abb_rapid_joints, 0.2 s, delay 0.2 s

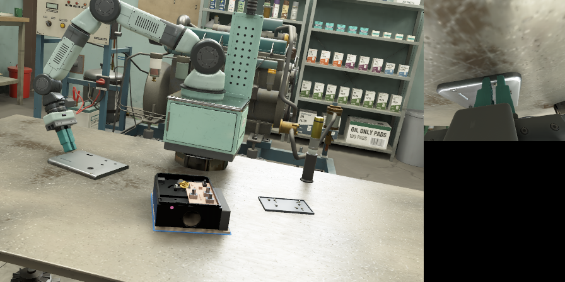R joints 77 67 6 88 16 53 22, 195 -416 26, 17 50 -85, -96 30 -1, 10. Camera 1536 284 501, -95 -16 -26, -20 97 14
MoveAbsJ [76.5,66.6,5.9,88.2,15.5,53.0,21.6], vmax, fine, tool0;
g_MoveTo 10.0;

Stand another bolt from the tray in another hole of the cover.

MoveAbsJ [76.5,59.8,5.6,91.1,15.7,56.8,22.5], vmax, fine, tool0;
g_MoveTo 14.0;
